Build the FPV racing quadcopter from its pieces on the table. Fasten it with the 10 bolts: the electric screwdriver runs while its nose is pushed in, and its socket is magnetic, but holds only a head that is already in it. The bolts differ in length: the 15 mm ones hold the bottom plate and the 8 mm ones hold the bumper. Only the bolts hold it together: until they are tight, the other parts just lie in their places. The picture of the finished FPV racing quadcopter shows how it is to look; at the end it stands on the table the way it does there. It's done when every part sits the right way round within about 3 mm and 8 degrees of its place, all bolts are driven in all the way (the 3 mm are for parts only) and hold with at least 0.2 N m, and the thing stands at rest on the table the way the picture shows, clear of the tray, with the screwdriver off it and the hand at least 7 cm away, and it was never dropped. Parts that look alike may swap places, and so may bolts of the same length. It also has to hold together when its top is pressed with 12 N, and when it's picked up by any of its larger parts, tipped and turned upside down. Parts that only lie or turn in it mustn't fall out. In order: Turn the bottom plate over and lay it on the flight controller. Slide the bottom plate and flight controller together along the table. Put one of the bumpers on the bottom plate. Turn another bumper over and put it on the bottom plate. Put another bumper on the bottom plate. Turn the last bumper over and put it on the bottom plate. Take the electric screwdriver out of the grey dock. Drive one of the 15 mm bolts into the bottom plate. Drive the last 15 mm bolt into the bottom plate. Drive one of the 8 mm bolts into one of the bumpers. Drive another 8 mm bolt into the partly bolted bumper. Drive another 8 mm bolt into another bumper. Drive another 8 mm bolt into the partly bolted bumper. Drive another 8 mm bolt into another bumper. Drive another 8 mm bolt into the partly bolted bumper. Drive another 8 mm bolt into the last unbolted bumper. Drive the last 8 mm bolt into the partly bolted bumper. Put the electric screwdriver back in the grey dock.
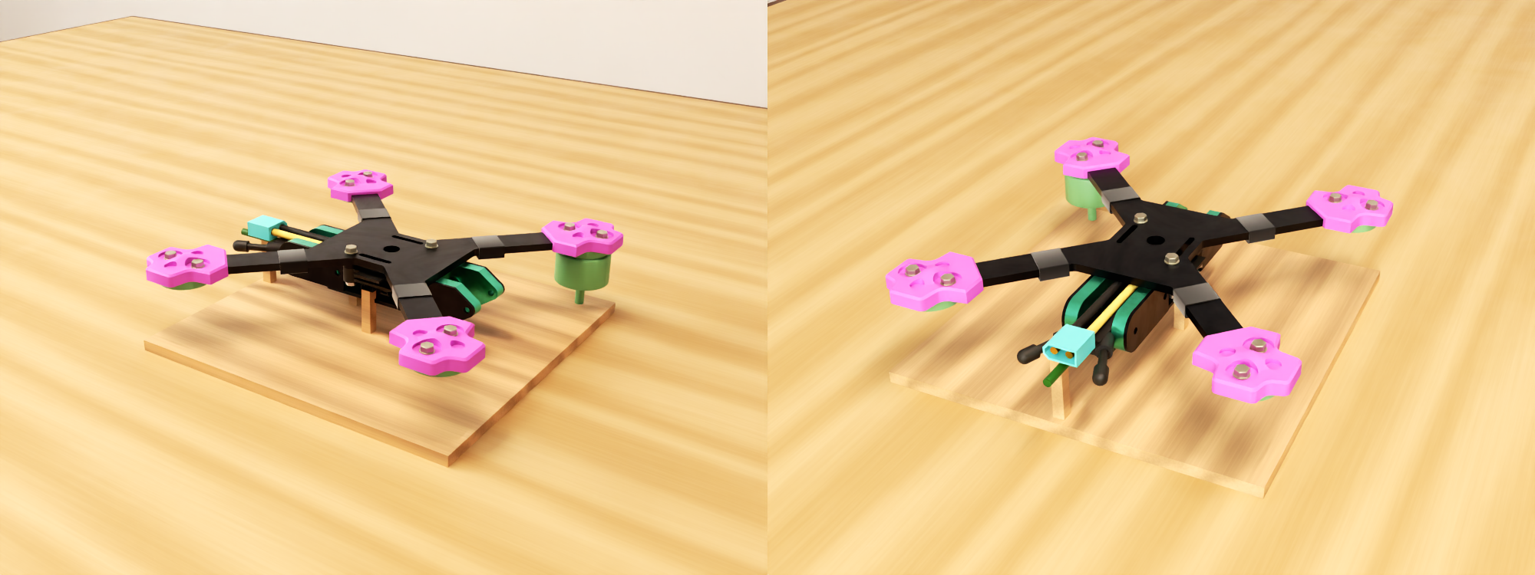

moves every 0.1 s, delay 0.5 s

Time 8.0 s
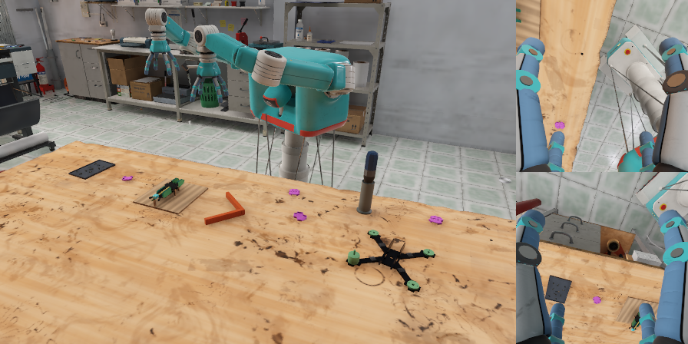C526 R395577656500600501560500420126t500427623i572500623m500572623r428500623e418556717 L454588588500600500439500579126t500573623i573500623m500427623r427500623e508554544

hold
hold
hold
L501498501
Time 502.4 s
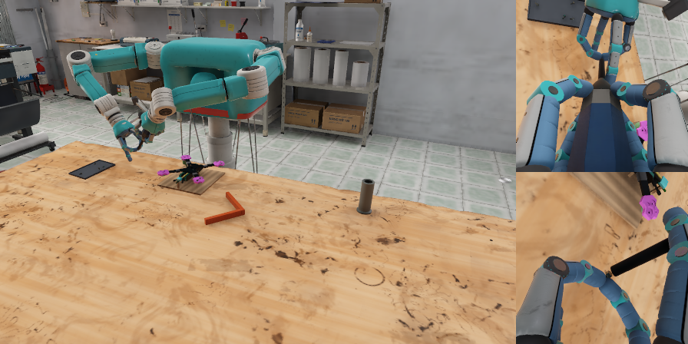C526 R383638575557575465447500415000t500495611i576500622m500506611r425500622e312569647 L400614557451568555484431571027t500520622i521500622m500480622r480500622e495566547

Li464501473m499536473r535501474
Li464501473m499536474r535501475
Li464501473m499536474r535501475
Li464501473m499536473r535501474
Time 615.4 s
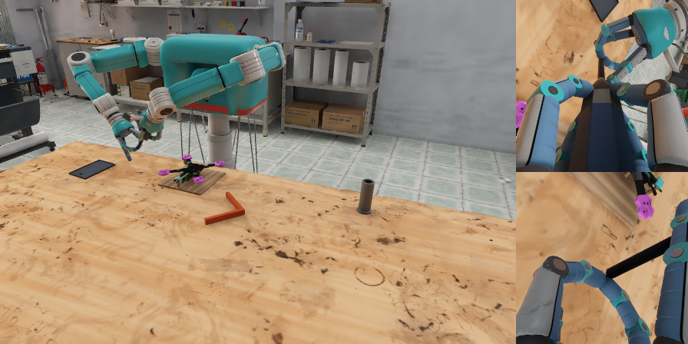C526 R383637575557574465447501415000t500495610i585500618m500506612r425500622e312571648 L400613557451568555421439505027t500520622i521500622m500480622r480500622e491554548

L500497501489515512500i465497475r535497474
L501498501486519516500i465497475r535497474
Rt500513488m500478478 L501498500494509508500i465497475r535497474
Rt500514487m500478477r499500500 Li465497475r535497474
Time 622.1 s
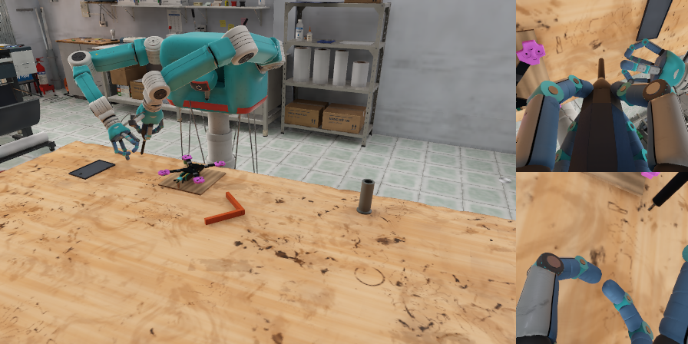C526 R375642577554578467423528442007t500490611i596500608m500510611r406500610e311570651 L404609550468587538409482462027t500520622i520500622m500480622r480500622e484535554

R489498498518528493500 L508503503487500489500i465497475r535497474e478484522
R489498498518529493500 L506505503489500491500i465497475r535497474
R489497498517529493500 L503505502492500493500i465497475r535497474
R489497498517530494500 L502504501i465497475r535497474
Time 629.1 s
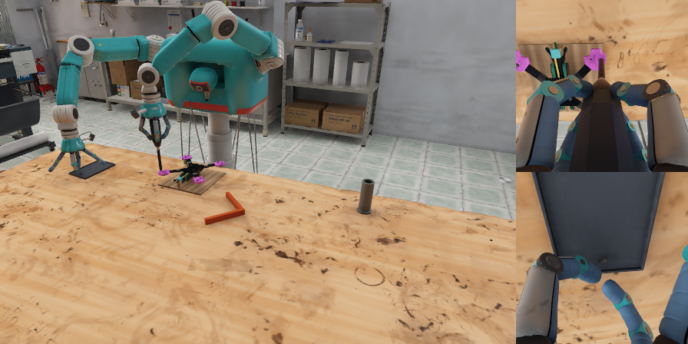C526 R326655567505599489528488405007t500490611i596500608m500510611r406500610e323554627 L410615550500600501406500465027t500520622i520500622m500480622r480500622e468521569

Li465497474m501536473r535497474
Li465497474m501536473r535497474
Li465497474m501536473r535497474
Li465497474m501536473r535497474
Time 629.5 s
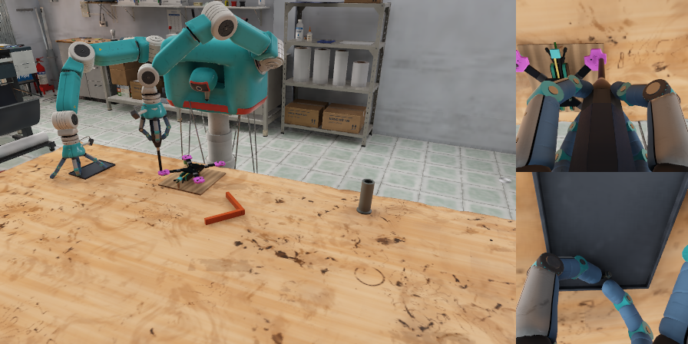C526 R326660567508599490535488407007t500490611i596500608m500510611r406500610e323559627 L410615551500600501406500465027t500520622i520500622m500480622r480500622e468521569

Rt500498502 Li465497474m501536473r535497474
L500498501i465497474m501536473r535497474
R501501501 L500500500i465497474m501536473r535497474
Rt500503501m500495500r498500498 L501502500i465497474m501536473r535497474
Rt500504501 L501502500i465497474m501536473r535497474
Rm500495500 L501503501i465497474m501536473r535497474
Rt500503501m500495500 L501504501i465497474m501536473r535497474
Rt500499500i499500501m500498498r498500498 L501504501i465497474m501536473r535497474
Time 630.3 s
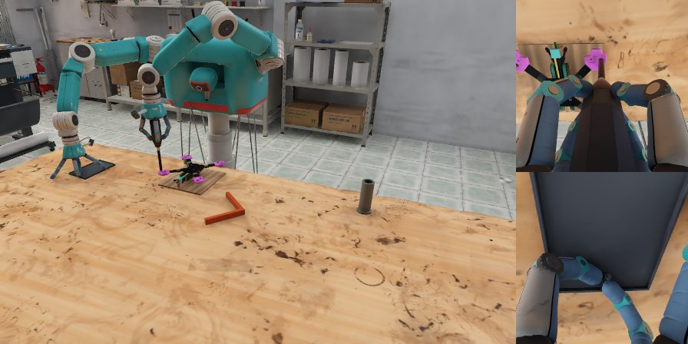C526 R326660567507599490535488407006t500491610i596500608m500510611r406500610e323559627 L411615551500600501406500465027t500520622i520500622m500480622r480500622e468521569

R500501501t500500499i497500503m500497497r500500499 L501505501i465497474m501536473r535497474
Ri496500504r501500501 L500506500i465497474m501536473r535497474
Ri495500504m500498499r501500501 Li465497474m501536473r535497474
Rm500498499r502500501 L501504501i465497475m501536474r535497475
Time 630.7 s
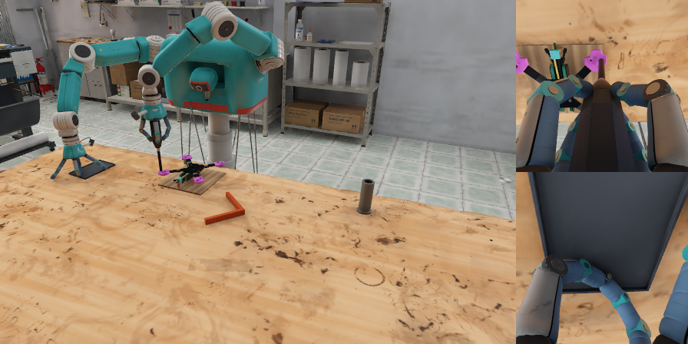C526 R326660567507599490535488407000t500494610i596500608m500506611r406500611e323559627 L411616550500600501406500465027t500520621i520500621m500480622r480500622e468522569

Li465497474r535497474
Ri497500502r502500502 Li465497474m501536473r535497474
Ri496500503r505500504 Li465497474m501536473r535497474
Rt500502500i497500502m500497498 Li465497474m501536473r535497474
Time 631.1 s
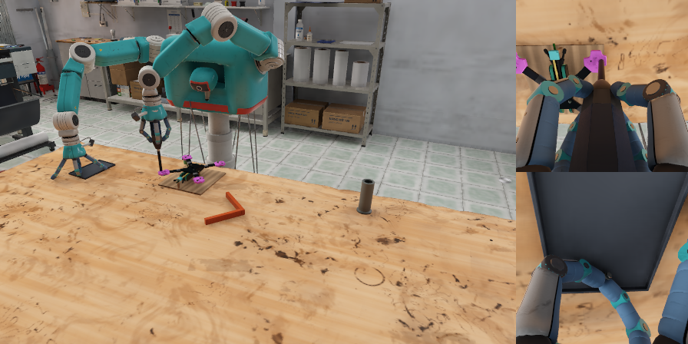C526 R326661567507599490535488407000t500494610i594500610m500506610r407500612e324559627 L410617550500600500406500465027t500520621i520500621m500480622r480500622e468522569

R500498501t500504497i497500502m500492494r504500503 Li465497474m501536473r535497474
R500495502t500506496i496500502m500490492r505500504 Li465497474m501536473r535497474
R499491501t500507495i495500503m500489492r505500504 Li465497474m501536473r535497474
R499487501i494500503m500488491r505500504 Li465497474m501536473r535497474
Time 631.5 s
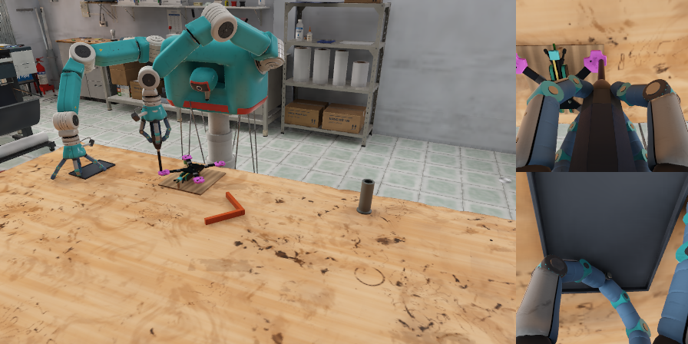C526 R326661567507599490535488407000t500494610i590500613m500506611r407500611e324559627 L411617550500600501406500465027t500520621i520500621m500480622r480500622e467522569

R500487500500499499500t500508494i495500503m500487490 Li465497474m501536473r535497474
R500490500t500508493i495500503m500486489 Li465497474m501536473r535497474
Ri496500502r502500501 Li465497474m501536473r535497474
Ri496500502 Li465497474m501536473r535497474
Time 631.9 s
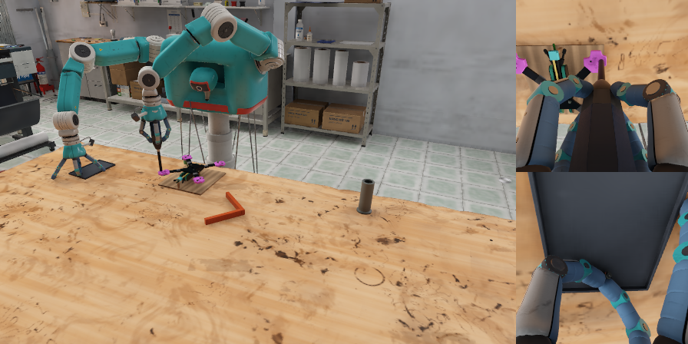C526 R326660567507599490535488407000t500494610i585500616m500506611r410500614e323558627 L410617550500600501406500465027t500520621i520500621m500480622r480500622e467523569

Rt500509493 Li465497474m501536473r535497474
Ri498500501r503500502 Li465497474m501536473r535497474
Ri498500501r504500502 Li465497474m501536473r535497474
Li465497474m501536473r535497474
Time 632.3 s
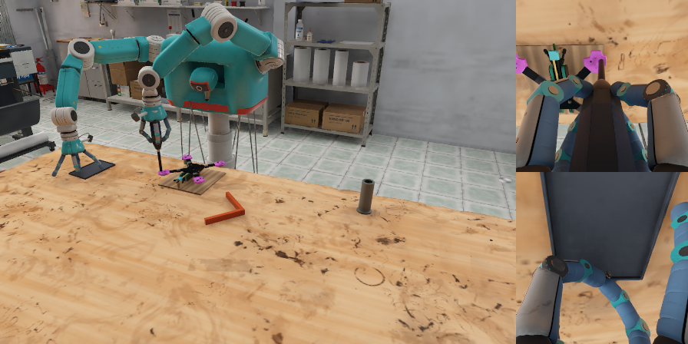C526 R326656567508599490536488408000t500494610i580500620m500505611r414500617e322556628 L410617550500600501406500465027t500520621i520500621m500480622r480500622e467523569

Li465497475m501536473r535497474
Rr503500501 Li465497475m501536473r535497474
Rr504500502 Li465497474m501536473r535497474
Rr504500502 Li465497474m501536473r535497474
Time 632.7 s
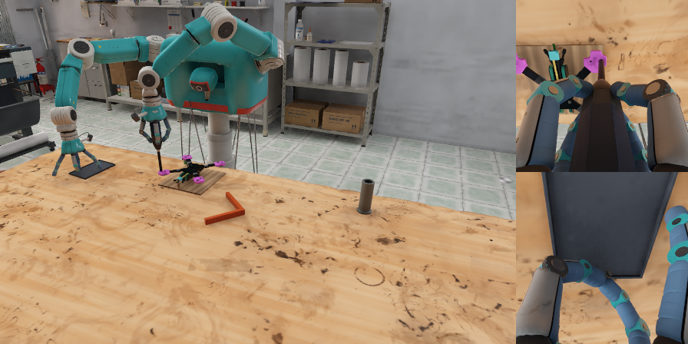C526 R326656567508599490536488408000t500495610i577500621m500505611r416500618e322556628 L410617550500600501406500465027t500520621i520500621m500480622r480500622e467523569

Rr503500502 Li465497474m501536473r535497474
Rr502500501 Li465497475m501536473r535497474
Rt500509492 Li465497475m501536473r535497474
L501502501500501501500i465497475r535497474
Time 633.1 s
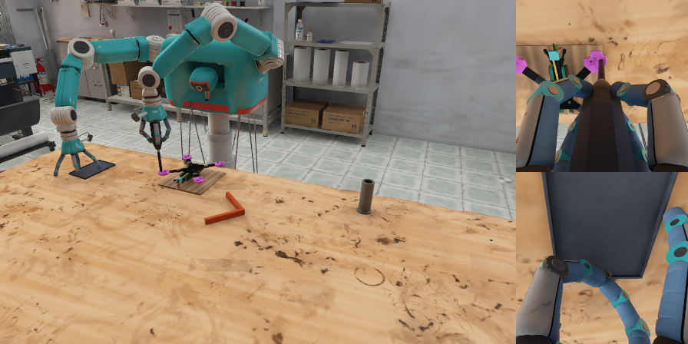C526 R326656567508599490536488408000t500495611i576500622m500506611r420500620e322556628 L411617550500600501406500465027t500520621i520500621m500480622r480500622e467523569

Li465497475r535497474
Li465497475m501536474r535497474
Li465497475m501536474r535497474
Li465497475m501536474r535497474
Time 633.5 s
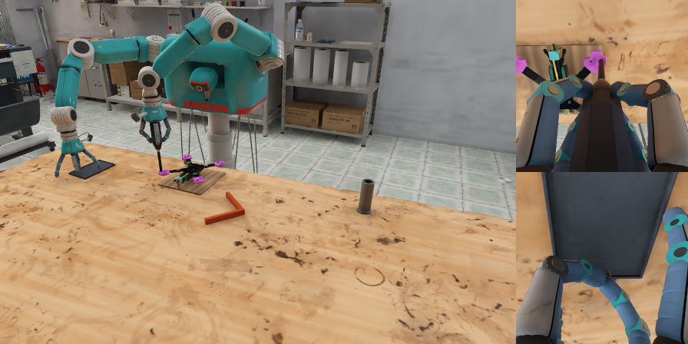C526 R326656567508599490536488408000t500495611i576500622m500506611r424500622e322556628 L411617550500600501406500465027t500520621i520500621m500480622r480500622e467523569

Rm500487489 Li465497475m501536474r535497474
Li465497475m501536474r535497474
Li465497475m501536474r535497474
Li465497475m501536474r535497474
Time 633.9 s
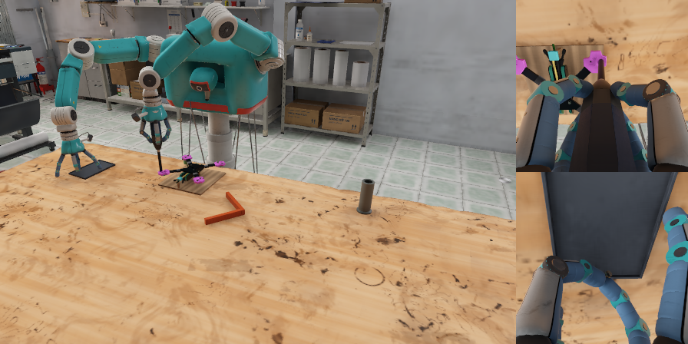C526 R326656567508599490536488408000t500495611i576500622m500506611r425500622e322556628 L411617550499600501406499466027t500520621i520500621m500480622r480500622e468522569

Li465497475m501536474r535497474
Li465497475m501536474r535497474
Li465497475m501536474r535497474
Li465497475m501536474r535497474
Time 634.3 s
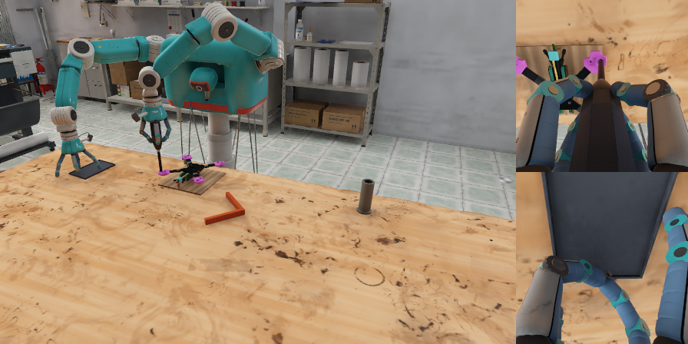C526 R326656567508599490536488408000t500495611i576500622m500506611r425500622e322556628 L411617550499600501406500466027t500520621i520500621m500480622r480500622e468522569

Li465497475m501536474r535497474
Li465497475m501536474r535497474
Li465497475m501536474r535497474
Li465497475m501536474r535497474
Li465497475m501536474r535497474
Li465497475m501536474r535497474
Li465497475m501536474r535497474
Li465497475m501536474r535497474
Li465497475m501536474r535497474
Li465497475m501536474r535497474
R500496501500499500500 L501501501i465497475m501536474r535497474
R501489501499496500500 L503498500501500502500i465497475m501536474r535497474
R504482501498490500500 L506496499502500504500i465497475r535497474
R508477502497481501500 L510498497503500508500i465497475r535497474
R510476503496473501500 L514500495505500512500i465497475m501536473r535497474
R512480503495468500500 L517500494506500514500i465497475r535497474
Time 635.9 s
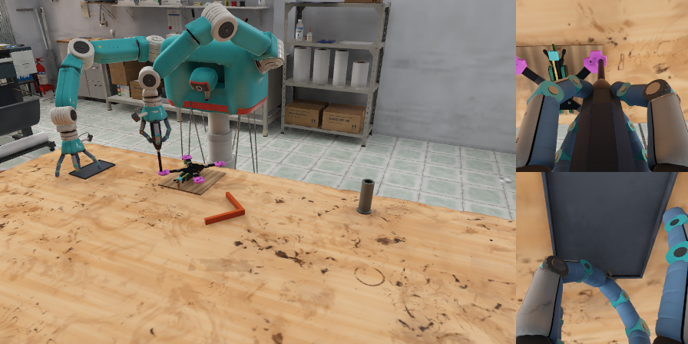C526 R326656567508599490536488408000t500495611i576500622m500506611r425500622e322556628 L411617550499600501406500466027t500520621i520500621m500480622r480500622e468522569

R513486503494466501500 L517501494506500514500i465497475r535497474
R512490503493466501500 L516502494505500513500i465497475r535497474
R513491503493466501500 L513502496504500511500i465497475r535497474
R512493504493466501500 L509500497503500508500i465497475r535497474
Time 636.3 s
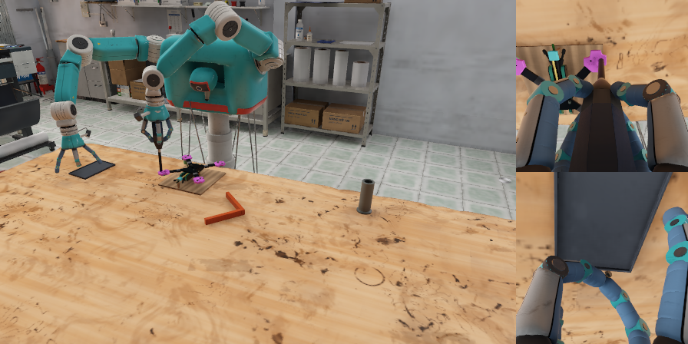C526 R328650568509599489550486415000t500495611i576500622m500506611r425500622e321552631 L413616549493600503406495466027t500520621i520500621m500480622r480500622e473521566

R512493503492465502500 L505498498502500504500i465497475r535497474
R512494504491466502500 L503494499i465497475r535497474
R512495504490466502500 L502491500i465497474r535497474
R512496504490466502500t500509491 L501491501i465497474r535497474
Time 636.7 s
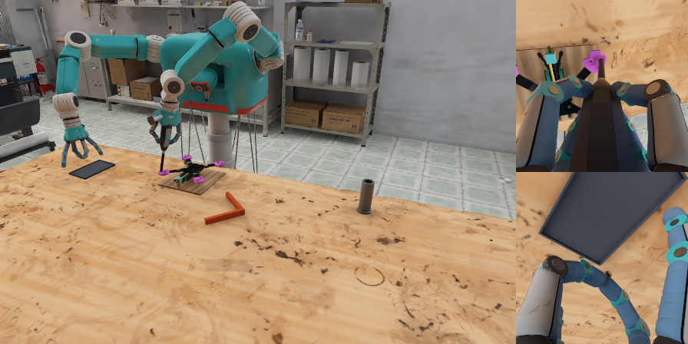C526 R333643568515598486584480450000t500495610i576500622m500506611r425500622e318549635 L419617547474596511409479465027t500520622i520500621m500480622r480500622e489522557

R512497504490466503500 L500491502500501501500i465497474r535497474
R512497504490467504500 L499490501500502501500i465497475r535497474
R512497504489467503500e498502505 L498490501500505501500i465497475r535497474
R512497503488467503500m500487490 L497492501499508502500i465497474r535497474e502503497
